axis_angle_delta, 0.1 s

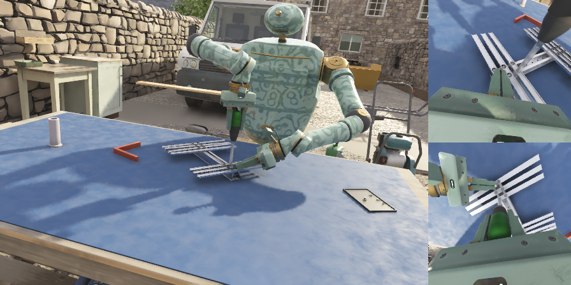R 562 -48 177, 1 0 -100, 58 -81 0, 34. L 599 -4 51, 23 -84 -50, -96 -27 0, 2. Base. Camera 1591 231 457, -90 -31 -31, -35 93 9

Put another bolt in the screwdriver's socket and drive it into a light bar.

right position: 0.1 0.0 0.2; rotation: 0.80 -0.47 0.38 0.1; gripper: 2.4
left position: 0.0 0.0 -0.2; rotation: 0.72 0.61 -0.33 0.4; gripper: 0.0
base: 0.0 0.0 0.0
